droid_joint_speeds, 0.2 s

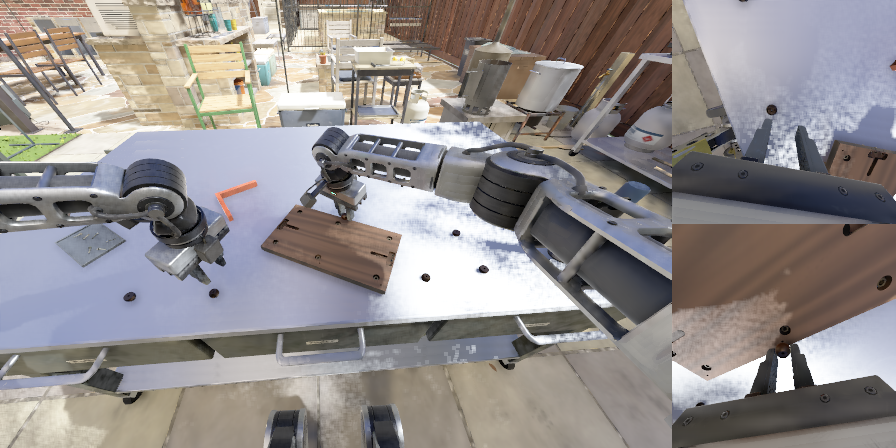R joints 81 7 -90 63 -113 87 98, 560 -49 49, 19 -17 -97, 65 76 0, 19. L joints 100 56 -112 123 -100 78 133, 381 231 73, 10 9 -99, 91 -41 5, 33. Torso joints 334. Base. Head -2 45. Camera 121 -4 449, 71 -3 -71, -4 -100 0

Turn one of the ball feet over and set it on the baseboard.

[-0.01, 0.00, 0.00, -0.01, 0.00, -0.01, -0.01, 0.87, -0.18, -0.23, -0.26, 0.08, -0.56, 0.25, 0.33, 0.70, 0.002, 0.000, 0.000, 0.00, 0.00, 0.00]
